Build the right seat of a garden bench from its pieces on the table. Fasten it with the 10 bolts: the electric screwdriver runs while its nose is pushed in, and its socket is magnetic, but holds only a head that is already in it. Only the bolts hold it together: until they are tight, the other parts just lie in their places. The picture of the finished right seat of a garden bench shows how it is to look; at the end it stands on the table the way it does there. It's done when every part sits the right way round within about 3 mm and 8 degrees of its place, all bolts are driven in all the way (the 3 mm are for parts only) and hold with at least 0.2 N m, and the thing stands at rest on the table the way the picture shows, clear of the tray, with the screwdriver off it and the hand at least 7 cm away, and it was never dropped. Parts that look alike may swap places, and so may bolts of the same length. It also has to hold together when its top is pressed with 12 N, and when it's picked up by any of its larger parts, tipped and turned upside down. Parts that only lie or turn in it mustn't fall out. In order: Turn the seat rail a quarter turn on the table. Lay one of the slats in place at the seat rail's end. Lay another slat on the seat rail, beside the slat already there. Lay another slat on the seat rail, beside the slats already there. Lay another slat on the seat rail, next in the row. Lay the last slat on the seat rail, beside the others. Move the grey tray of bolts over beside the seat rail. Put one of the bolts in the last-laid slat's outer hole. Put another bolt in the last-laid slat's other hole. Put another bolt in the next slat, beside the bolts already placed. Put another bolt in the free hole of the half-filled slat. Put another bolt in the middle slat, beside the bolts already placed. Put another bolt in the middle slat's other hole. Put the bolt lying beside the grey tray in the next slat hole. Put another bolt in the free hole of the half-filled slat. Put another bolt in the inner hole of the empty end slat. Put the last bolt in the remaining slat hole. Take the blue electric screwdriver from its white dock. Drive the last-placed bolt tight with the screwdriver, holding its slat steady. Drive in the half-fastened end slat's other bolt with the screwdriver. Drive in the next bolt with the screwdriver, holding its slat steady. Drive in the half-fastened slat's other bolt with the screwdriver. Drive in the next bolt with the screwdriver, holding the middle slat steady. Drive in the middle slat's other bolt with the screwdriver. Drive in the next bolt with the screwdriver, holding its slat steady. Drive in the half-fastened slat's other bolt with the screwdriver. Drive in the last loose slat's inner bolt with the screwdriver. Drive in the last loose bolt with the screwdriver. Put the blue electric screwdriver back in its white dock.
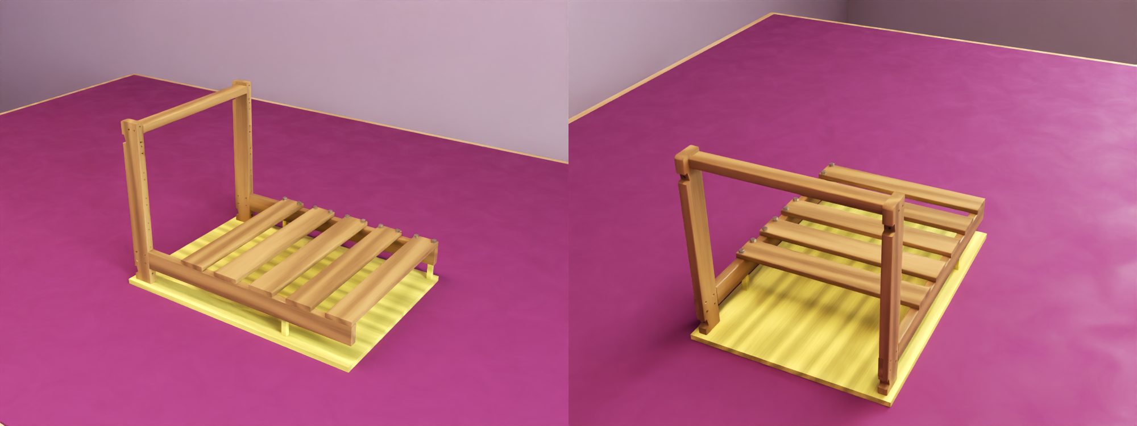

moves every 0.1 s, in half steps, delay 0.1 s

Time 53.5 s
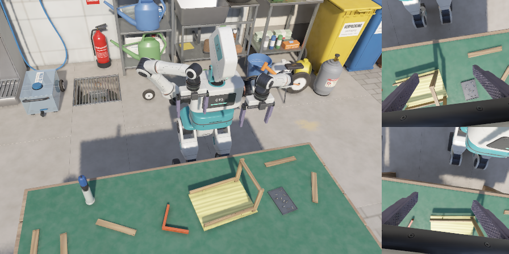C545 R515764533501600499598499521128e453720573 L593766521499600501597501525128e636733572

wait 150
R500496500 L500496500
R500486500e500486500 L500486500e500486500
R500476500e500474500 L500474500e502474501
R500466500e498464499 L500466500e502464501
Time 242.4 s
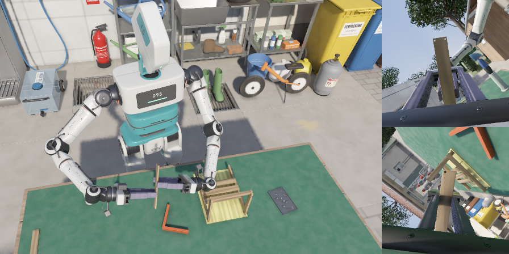C545 R473794436594526523467550580029e359767473 L472785441407468482466552579057e543783526

L497500497
hold
L500500500
L500500500500500500460
L500502500500500500460
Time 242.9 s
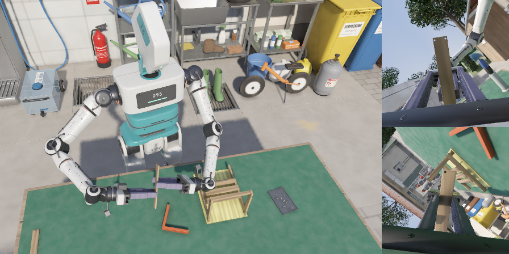C545 R473794436594526523467550580029e359767473 L471784441407467482466552579057e542783525

L500500500500500500460
L500500500500500500460e504494499
L500500500500500500490
L500500500500500500490
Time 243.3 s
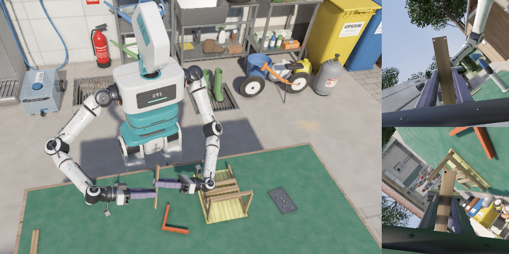C545 R473794436594526523467550580029e359767473 L471784441407467482466552579029e543783525

L500500500500500500490
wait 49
R499500502500500500523
hold
hold
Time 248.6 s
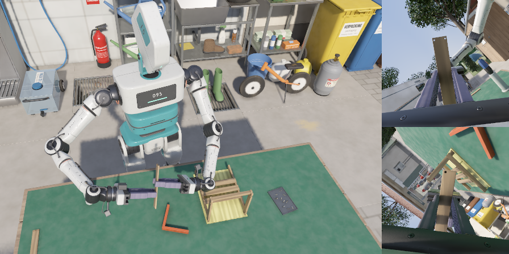C545 R473794436594526523467550580029e359767474 L471784441407467482467552579029e543782525

R500500500
hold
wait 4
R494498498 L502502501
R487498495 L504502501
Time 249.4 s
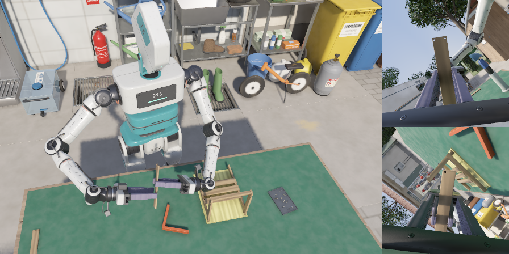C545 R473794436594526523467550580052e359767474 L471784441407467482466552579029e543782525

R475494493 L509504503
R464490489 L514504503
R450488486497500501500 L521506506501500496500
R438486484495500502505 L529508513505500491500
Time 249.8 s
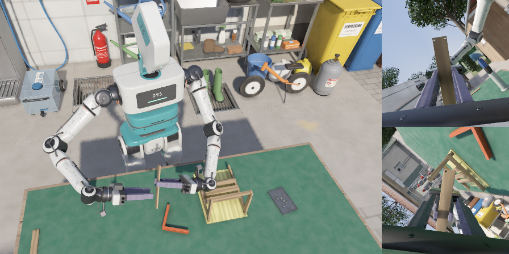C545 R468793434594526523467550580052e357765475 L473785441407467482466552579029e543783525

R428488480490500505500 L539512521511502483500
R423492478484500509500 L545514527516502474500
R420500473477498515500 L549518535519502464500
R420506469470498519497 L553520543523502460500
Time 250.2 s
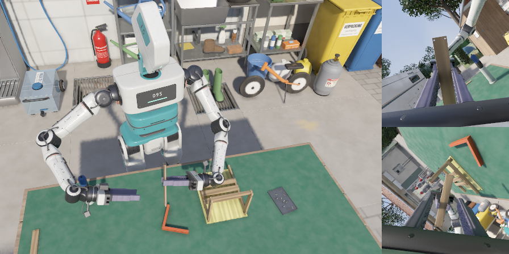C545 R452791430593532520465555576057e350758478 L482788445404481480473549583029e556780532

R417508465467498520500 L558522545525500456500
R414512467468496523500 L563526544525500456500
R412514468468494523500 L565528543526498456500e562422533
R410514465468494523500 L567530544527496455500
